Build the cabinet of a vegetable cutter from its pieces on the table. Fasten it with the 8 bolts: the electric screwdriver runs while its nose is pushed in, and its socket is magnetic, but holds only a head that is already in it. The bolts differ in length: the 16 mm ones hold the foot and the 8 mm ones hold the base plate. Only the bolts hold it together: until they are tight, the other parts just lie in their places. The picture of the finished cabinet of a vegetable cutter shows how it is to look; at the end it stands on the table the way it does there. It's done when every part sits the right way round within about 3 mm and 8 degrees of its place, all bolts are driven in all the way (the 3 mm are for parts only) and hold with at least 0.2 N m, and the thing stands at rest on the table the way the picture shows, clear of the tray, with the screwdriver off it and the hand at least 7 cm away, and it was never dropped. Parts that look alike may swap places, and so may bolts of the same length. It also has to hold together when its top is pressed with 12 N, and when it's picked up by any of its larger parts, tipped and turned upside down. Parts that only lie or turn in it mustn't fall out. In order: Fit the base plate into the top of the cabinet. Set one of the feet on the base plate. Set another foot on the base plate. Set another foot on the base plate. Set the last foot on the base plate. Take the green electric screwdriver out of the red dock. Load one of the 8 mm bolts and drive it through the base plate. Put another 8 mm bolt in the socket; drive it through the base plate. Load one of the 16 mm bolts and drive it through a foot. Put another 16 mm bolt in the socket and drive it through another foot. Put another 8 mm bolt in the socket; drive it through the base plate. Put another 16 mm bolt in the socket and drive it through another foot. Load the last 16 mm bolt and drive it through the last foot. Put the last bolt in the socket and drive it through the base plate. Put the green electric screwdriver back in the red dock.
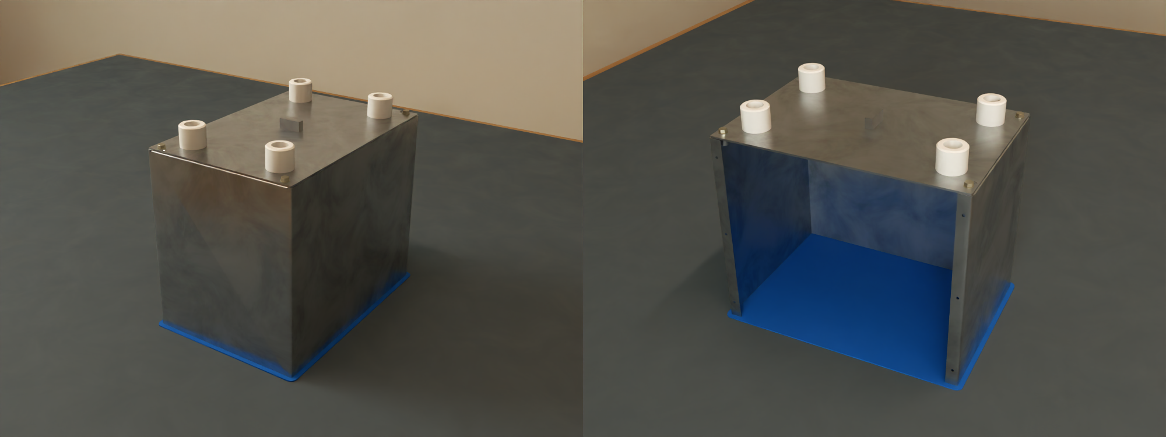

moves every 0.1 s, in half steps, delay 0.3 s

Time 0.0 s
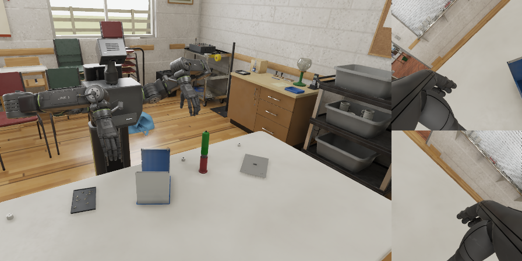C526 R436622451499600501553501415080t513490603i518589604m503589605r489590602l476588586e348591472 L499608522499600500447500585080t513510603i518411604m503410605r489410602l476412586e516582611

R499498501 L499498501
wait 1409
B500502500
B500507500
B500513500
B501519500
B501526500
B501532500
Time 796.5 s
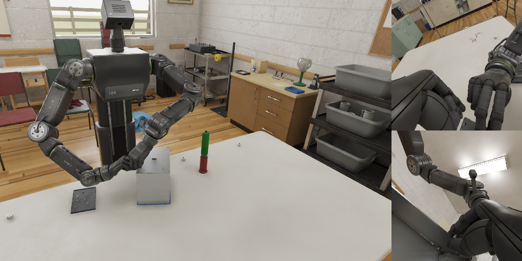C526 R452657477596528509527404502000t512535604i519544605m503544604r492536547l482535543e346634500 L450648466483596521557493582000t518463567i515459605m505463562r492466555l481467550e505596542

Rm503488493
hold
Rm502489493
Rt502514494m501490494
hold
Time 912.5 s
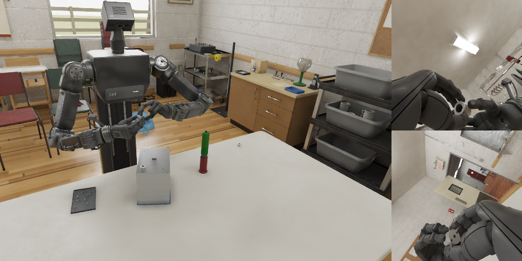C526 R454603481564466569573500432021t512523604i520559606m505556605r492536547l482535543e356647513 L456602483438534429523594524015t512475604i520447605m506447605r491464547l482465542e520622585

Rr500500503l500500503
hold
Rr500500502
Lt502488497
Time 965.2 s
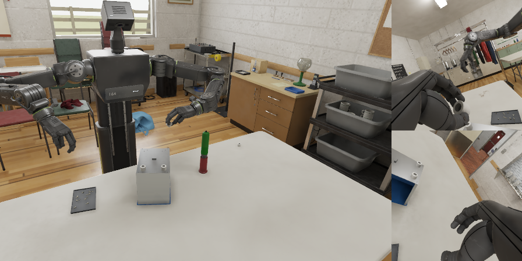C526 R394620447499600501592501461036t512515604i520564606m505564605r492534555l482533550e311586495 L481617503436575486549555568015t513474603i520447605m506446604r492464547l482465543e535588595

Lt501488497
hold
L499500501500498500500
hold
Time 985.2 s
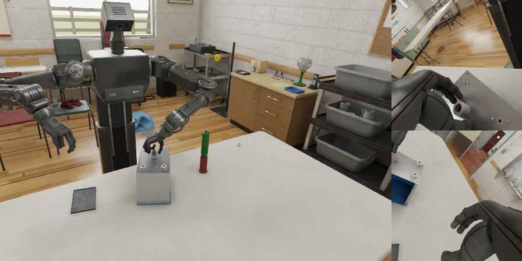C526 R394620447499600501592501461036t512515604i520564606m505564605r492534555l482533550e311587495 L465653503499600503600501495032t513483604i520439605m506438605r492466556l482467550e523595561

L501498504501422499500
L501498504500428500500
L500496503499440501500
L500496503499458501500e509484514
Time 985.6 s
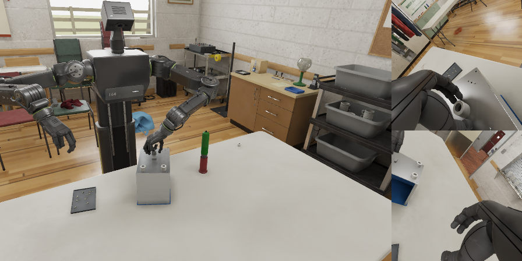C526 R394619447499600501592501461036t512515604i520564606m505564605r492534555l482533550e311586495 L465653503500600503597499522032t513483604i520438605m506438605r492466556l482467550e526594566

hold
hold
hold
L500500503
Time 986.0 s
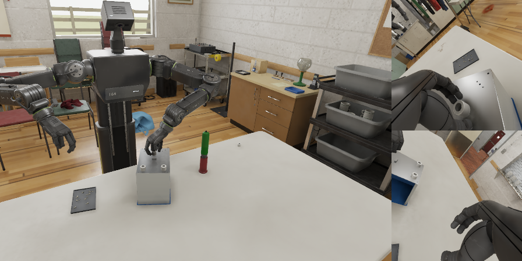C526 R394620447499600501592501461036t512515604i520564606m505564605r492534555l482533550e311586495 L465653503499600503583499556032t513483604i520438605m506438605r492466556l482467550e529591571

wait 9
L500498503499500499500
hold
L499498504497500497500
L499500504496500499500
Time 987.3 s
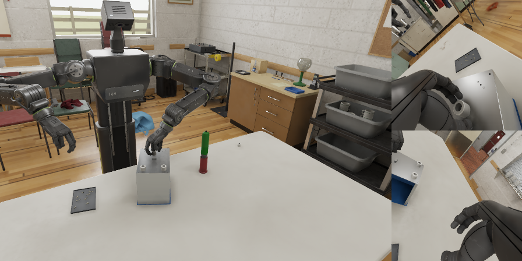C526 R394620447499600501592501461036t512515604i520564606m505564605r492534555l482533550e311586495 L465653503499600503581499559032t513483604i520438605m506438605r492466556l482467550e529590571

L499500504496500499500
hold
hold
hold
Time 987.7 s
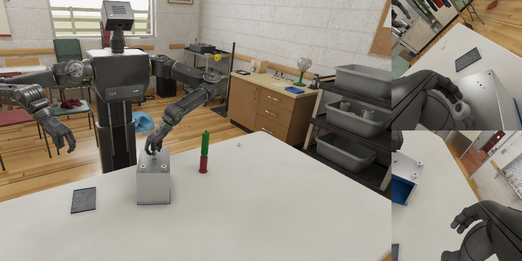C526 R394620447499600501592501461036t512515604i520564606m505564605r492534555l482533550e311586495 L464653503500600501581499559032t513483604i520438605m506438605r492466556l482467550e529590571

Lt500494500i500505500m500505500
Lt500489500i500511500m500511500
Lt500494500i500506500m500506500
Lt500495499i500502499m499501499r500500499
Lt501491498i500503499m499503499r500500497l500500498
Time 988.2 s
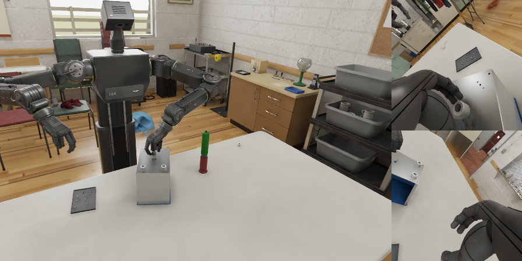C526 R394620447499600501592501461036t512515604i520564606m505564605r492534555l482533550e311586495 L464653504500600500581500559027t513481604i520441605m506440605r492466556l482467550e529590571

Lt501486496i499506498m499506498
hold
Li499507498m500507498r500500498l501500498
Lr500500498
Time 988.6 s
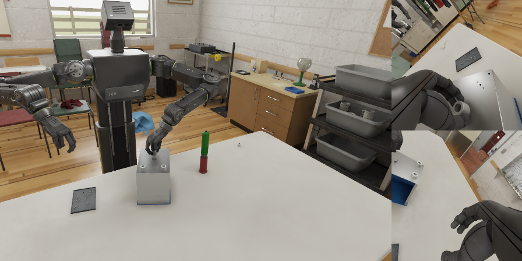C526 R394620447499600501592501461036t512515604i520564606m505564605r492534555l482533550e311586495 L464653504500600500581500559016t513474604i520446605m505445605r492466554l482467549e529590571

Lr500500498l501499498
Lr500500498l500500498
Lr500500498l500500498
Lr500500498l500500498
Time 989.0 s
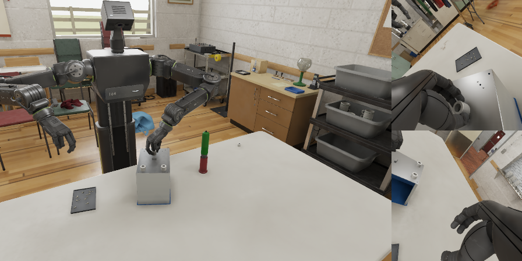C526 R394620447499600501592501461036t512515604i520564606m505564605r492534555l482533550e311586495 L464653504500600500581500559015t513474604i520446605m505446605r492466551l483467546e529590571

Lr500499498
Ll500499499
hold
Lr500499499
Ll500499499
hold
Lm500506497r499499499
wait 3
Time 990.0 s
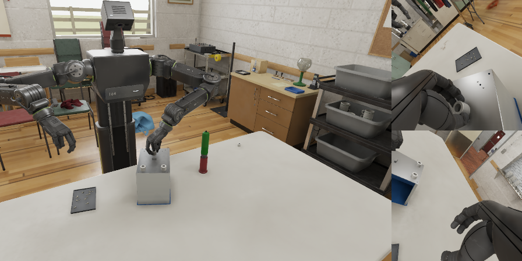C526 R394620447499600501592501461036t512515604i520564606m505564605r492534555l482533550e311586495 L464653504500600500581500559015t513474604i520447605m505446605r492465548l482465543e529590571

L500498503
L500496503
L500490503500502500500
L500480503500504500500
L497464503500512500500
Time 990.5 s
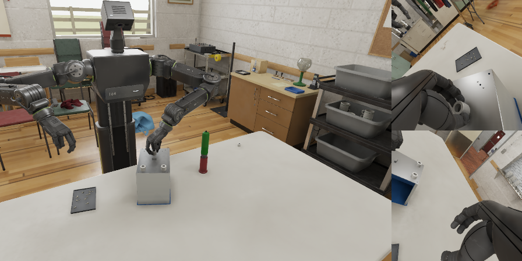C526 R394620447499600501592501461036t512515604i520564606m505564605r492534555l482533550e311586495 L464653504500600500581500559015t513474604i520447605m505446604r491464547l482465543e529590571

L497448503500520500500
L494438506500532500500
L492434509500540500500
L486444511500546500500t500488497
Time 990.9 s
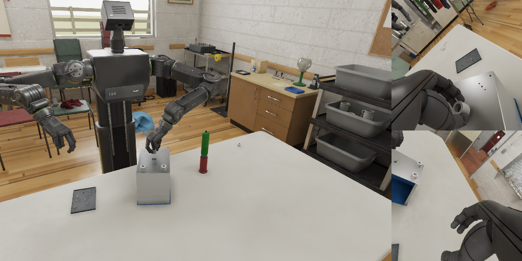C526 R394620447499600501592501461036t512515604i520564606m505564605r492534555l482533550e311586495 L464650504500600500582499557015t513474604i520447605m505446604r491464547l482465543e529589571

L482456513500550500500
L479474516500550500500
L476490519500550500500
L476504519501550501500t501488496e483508469
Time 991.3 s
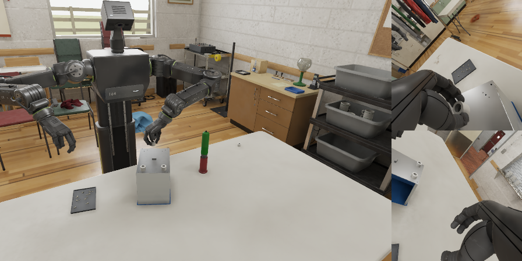C526 R394620447499600501592501461036t512515604i520564606m505564605r492534555l482533550e311586495 L463642504501600500591499542015t513474604i520447605m505446604r491464547l482465543e529585570

Re503510497 L476514519501550501500
L479520519500550500500
L480526517500548500500e478518465
L483528514500548500500
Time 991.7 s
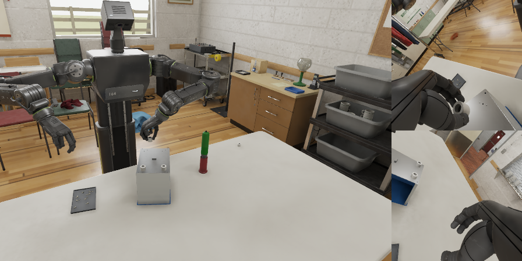C526 R394620447499600501592501461036t512515604i520564606m505564605r492534555l482533550e311586495 L459638507501600500599499511015t512474604i520447605m505446604r491464547l482465543e527586565

L486530511500548500500
L487532510500542500500e474512466
L492536509500536500500e477502469
L496536507500524500500
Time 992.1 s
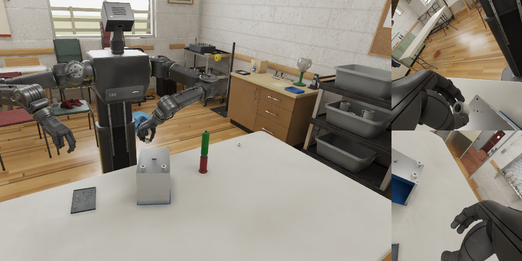C526 R394620447499600500592501461036t512515604i520564606m505564605r492534555l482533550e311587495 L456642509501600500599499483014t512474604i520447605m505446604r491464547l482465543e523589560

L500534506500514500500
L500524506
L500516503
hold
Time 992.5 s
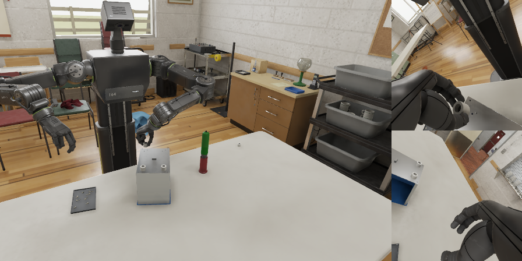C526 R394620447499600501592501461036t512515604i520564606m505564605r492534555l482533550e311586495 L454648510500600500592500462014t512474604i520447605m505446604r491464547l482465543e520590555

hold
L500500503
hold
hold
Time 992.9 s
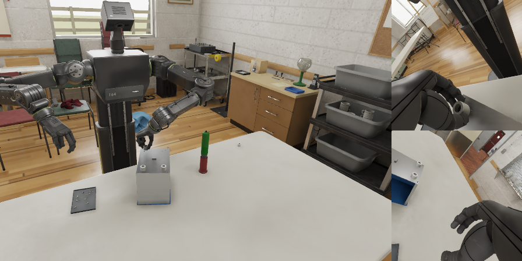C526 R394620447499600501592501461036t512515604i520564606m505564605r492534555l482533550e311586495 L454651510500600500591500460014t512474604i520447605m505446604r491464547l482465543e519592554

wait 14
Lt502488496
hold
hold
hold
hold
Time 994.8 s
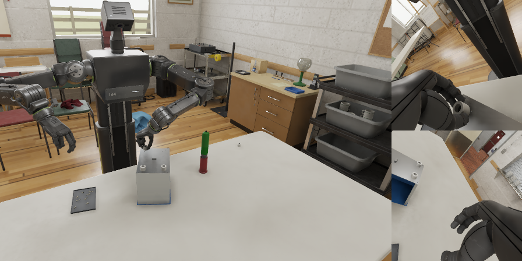C526 R394620447499600501592501461036t512515604i520564606m505564605r492534555l482533550e311586495 L454651510500600500592500460014t512474604i520447605m505446604r491464547l482465543e519592554

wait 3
Lt500488497
hold
Lt500488496
hold
hold
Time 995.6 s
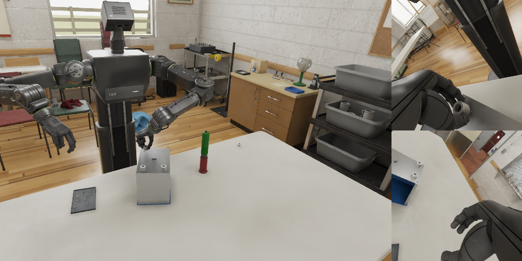C526 R394620447499600501592501461036t512515604i520564606m505564605r492534555l482533550e311586495 L454651510500600500592500460014t513474604i520447605m505446604r491464547l482465543e519592554

hold
hold
hold
hold
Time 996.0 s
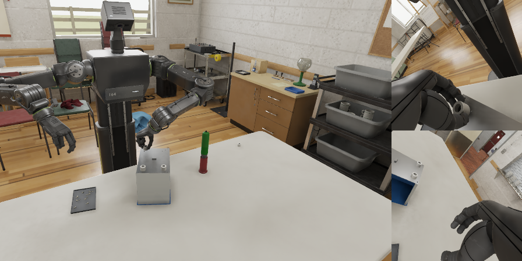C526 R394620447499600501592501461036t512515604i520564606m505564605r492534555l482533550e311586495 L454651510500600500592500460014t512474604i520447605m505446604r491464547l482465543e519592554

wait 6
L500500503499502499500
L500502503
L500506503
L500508503499500499500
L500510503e497498494
L500508503
L500506503
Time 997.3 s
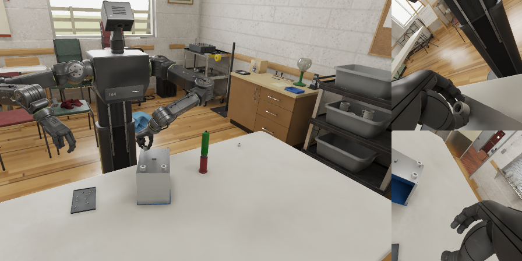C526 R394620447499600501592501461036t512515604i520564606m505564605r492534555l482533550e311586495 L454652510501600500591499459014t512474604i520447605m505446604r491464547l482465543e519592554

L500504503
hold
Lm500506498
hold
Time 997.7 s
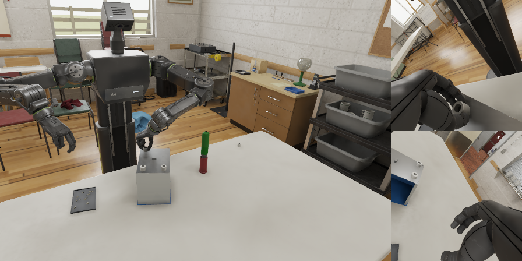C526 R394620447499600501592501461036t512515604i520564606m505564605r492534555l482533550e311587495 L454653510502600499591498459014t513474604i520447605m505446604r491464547l482465543e519592554

hold
hold
hold
hold
hold
hold
hold
hold
hold
hold
hold
hold
hold
hold
hold
hold
hold
hold
hold
hold
hold
hold
hold
hold
Lt501488496
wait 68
Lt500489497
hold
hold
hold
hold
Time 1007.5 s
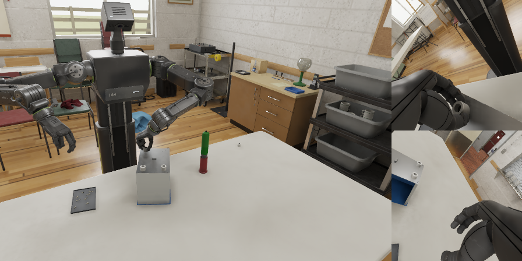C526 R394620447499600501592501461036t512515604i520564606m505564605r492534555l482533550e311587495 L454653510501600499591498459015t513474604i520447605m505446604r491464547l482465543e519592554

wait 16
Lt500490497i499505499m500505498
Lt500496499i499502500m500502499
Lt500501500i500499500m500499500
Lt500501500m500499500
Lt500502500i500498500m500498500
Lt500502500i500498500m500498500
Lt500505500i500495500m500495500
Lt500507500i500494500m500494500r500500501l500501503
Lm500495501r500502505l501502503
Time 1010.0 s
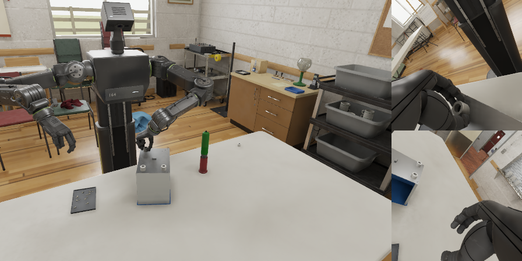C526 R394620447499600501592501461036t512515604i520564606m505564605r492534555l482533550e311587495 L454654510502600499591498459019t512476604i520445605m505444604r491464547l482465543e519592554

Li500497500r500501504l500501505
Lr500501506l500501503
Li500499500r500501504
Ll500500501
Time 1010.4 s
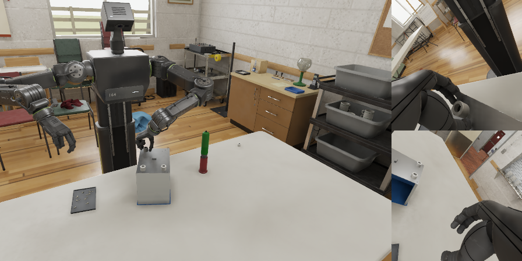C526 R394620447499600501592501461036t512515604i520564606m505564605r492534555l482533550e311587495 L454654510502600499591498459031t512483604i520439605m505438605r491465550l482467545e519592554

L500498503l501500501
Lr500500501
L500492503l500500501
L500486503l500500502
L501476504500498500500
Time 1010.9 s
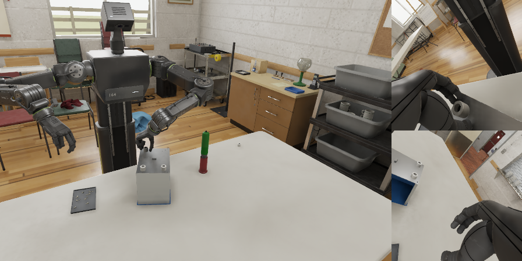C526 R394620447499600501592501461036t512515604i520564606m505564605r492534555l482533550e311587495 L454653510502600499591498459033t512484604i520438605m505438605r491466555l482467548e519592554

L501466504499492501500t500502500i500497500m500498500
L506462506496484501500
L507462507494474503500m500498500
L511466511492464503500
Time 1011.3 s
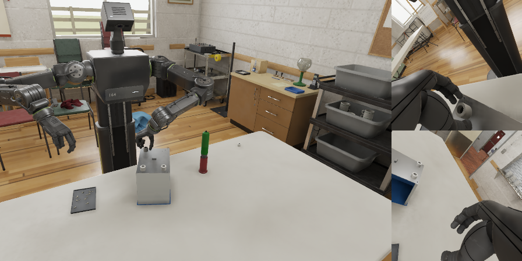C526 R394620447499600501592501461036t512515604i520564606m505564605r492534555l482533550e311587495 L454651510502600499591498460033t512484604i520438605m505438605r491466555l482467550e519591554

L513470513490456504500
L517474514489452506500e537482562
L520478517489452509500
L523480520489452509500
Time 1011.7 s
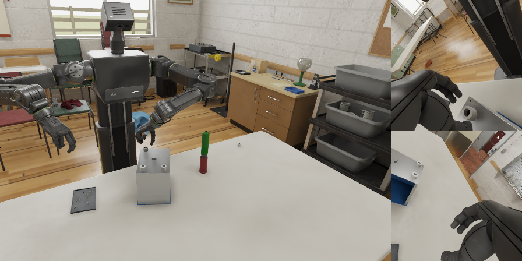C526 R394620447499600501592501461036t512515604i520564606m505564605r492534555l482533550e311587495 L455646511501600497596498471037t512485604i520435605m505436605r491466555l482467550e523588558

L527482524490452510500
L531484528492450509500
L536488529494450509500
L541492532496450507500e523486585
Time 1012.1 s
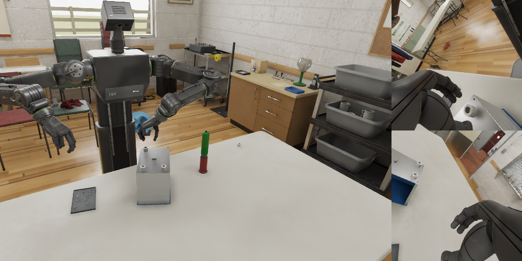C526 R394620447499600501592501461036t512515604i520564606m505564605r492534555l482533550e311586495 L458642513499600490600501498037t512485604i520435605m505436605r491466555l482467550e529585569

L544496535497450509500
L550498538499450507500
L551500542501450507500
L557502545501450507500
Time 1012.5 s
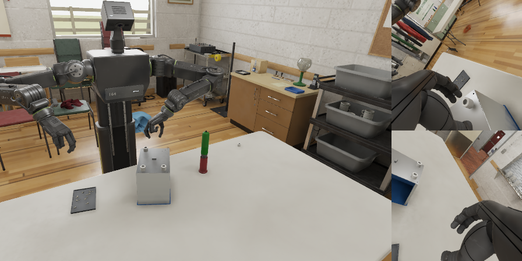C526 R394620448499600501592501461036t512515604i520564606m505564605r492534555l482533550e311586495 L464640517498599485595506530037t512485604i520435605m505436605r491466555l482467550e533584583

L561504546503450506500
L564506549501450504500
L568508550501450504500
L571512556501450504500
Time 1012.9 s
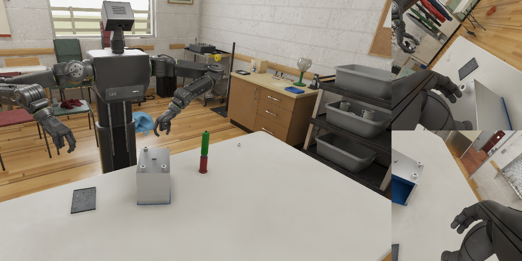C526 R394620448499600501592501461036t512515604i520564606m505564605r492534555l482533550e311586495 L472640523498599485584510553037t512485604i520435605m505436605r491466555l482467550e536583599

L575516557501448504500
L578520560501448504500
L580522562501450504500
L583524564500450503500
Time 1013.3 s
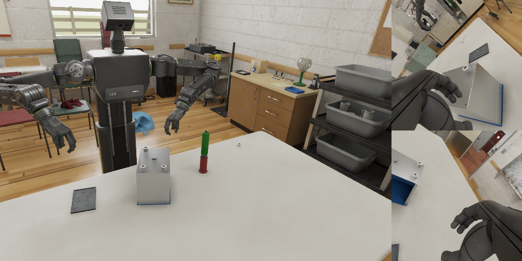C526 R394620448499600501592501461036t512515604i520564606m505564605r492534555l482533550e311586495 L484641532500599485562512577037t512485604i520435605m505436605r491466555l482467550e534583617

L587526566499450501500
L591528570500448500500
L595530574500448500500e447486580
L600532575499450499500
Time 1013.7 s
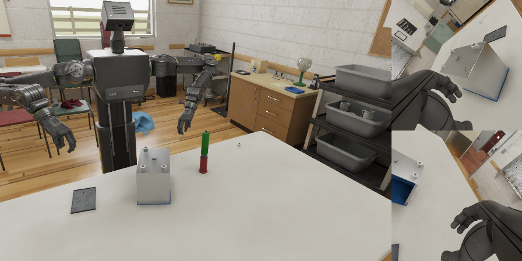C526 R394620448499600501592501461036t512515604i520564606m505564605r492534555l482533550e311586495 L498645542501599486537513592037t512485604i520435605m505436605r491466555l482467550e528581634

L603536578497450497500
L607538580497450497500
L608540581497450497500e454506547
Re500494500 L608542581499452499500
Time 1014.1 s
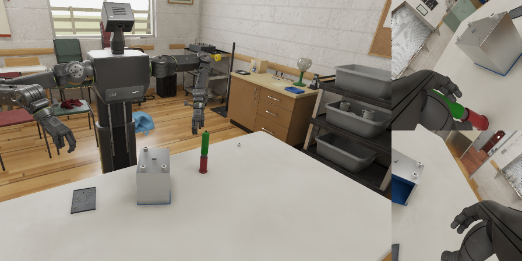C526 R394620448499600501592501461036t512515604i520564606m505564605r492534555l482533550e311587495 L514650554505599486509514599037t512485604i520435605m505436605r491466555l482467550e519578648

L607542580501452501500e466522531
Re499482501 L600538575504452504500
L594538570506450508500
L587534563509450511500
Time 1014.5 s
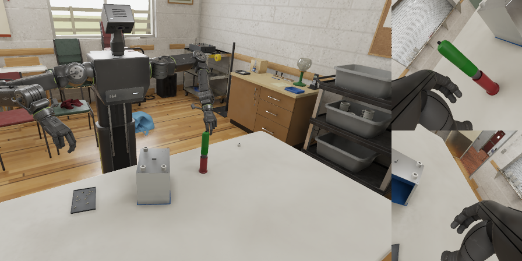C526 R394620448499600501592501461036t512515604i520564606m505564605r492534555l482533550e311589495 L532657566510599486481515597037t512485604i520435605m505436605r491466555l482467550e512578656

L580534559509452514500
L574532553509452514500
L571532550509452514500
L570532549510452513500
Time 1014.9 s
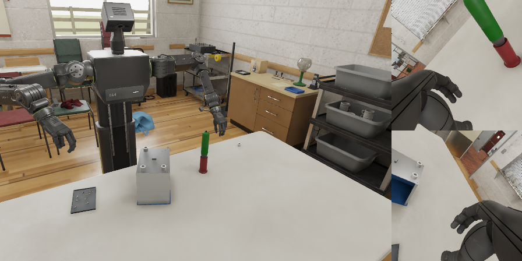C526 R394619448499600500592501461036t512515604i520564606m505564605r492534555l482533550e311587495 L547664578507599492454510588037t512485604i520435605m505436605r491466555l482467550e509580658

L567532549509450511500
L565530547507450510500e522504477
L563528548506450508500e528496471
L561528546507450507500
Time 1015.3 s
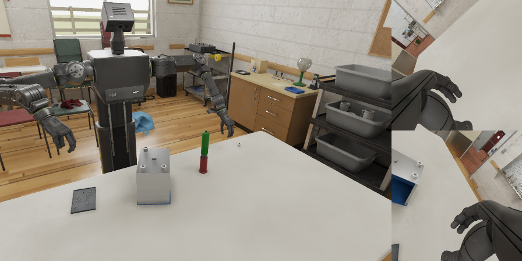C526 R395620448499600500592501461036t512515604i520564606m505564605r492534555l482533550e311587495 L557669585501600497434503575037t512485604i520435605m505436605r491466555l482467550e511582656

L558528543507450504500e535492461
Re503506500 L554526539506450503500
L548526536504448501500
L544524532503448500500
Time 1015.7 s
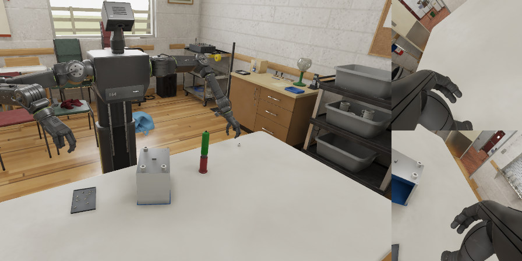C526 R395620448499600500592501461036t512515604i520564606m505564605r492534555l482533550e311586495 L569675594494600500414495550037t512485604i520435605m505436605r491466555l482467550e515582652

L540522528503448497500
L534520522503450494500
L527520518501450493500
L521520515503452491500
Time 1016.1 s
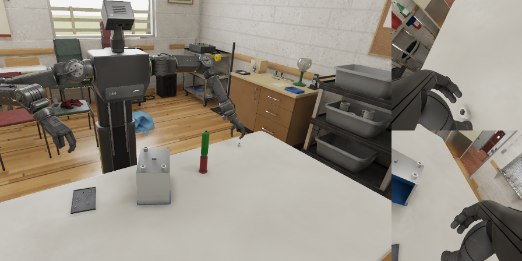C526 R395619448499600500592501461036t512515604i520564606m505564605r492534555l482533550e311587495 L578679600493600501403493523037t512485604i520435605m505436605r491466555l482467550e521581646

L516522513501454490500e521510462
Re501502499 L510524510500462492500
L504526507500472494500e515516470
Re501498499 L501522504500482497500
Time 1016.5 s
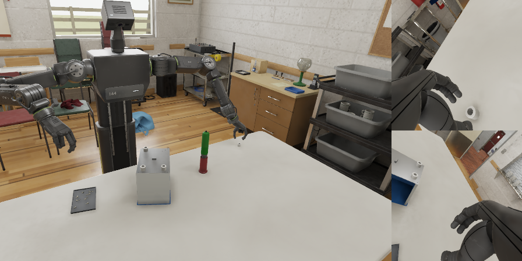C526 R395619448499600500592501461036t512515604i520564606m505564605r492534555l482533550e311587495 L582683603496600500400496495037t512485604i520435605m505436605r491466555l482467550e525582639

L500516503e506514486
Re500496500 L499508501
Le499508499
hold
